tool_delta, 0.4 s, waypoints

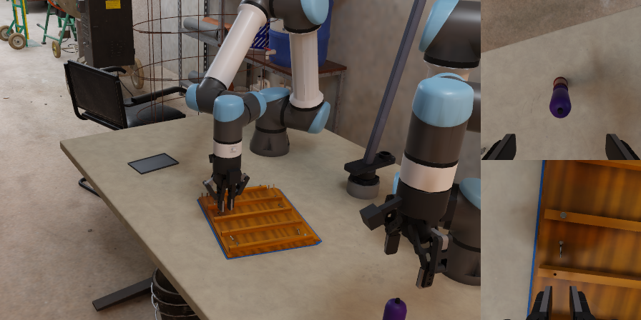R -12 712 1239, 0 100 0, 90 0 44, 18. L 286 493 683, 0 100 0, -30 0 95, 84. Camera 1547, 2 43 90, 100 -4 0

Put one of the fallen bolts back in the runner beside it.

R500500500500500500495
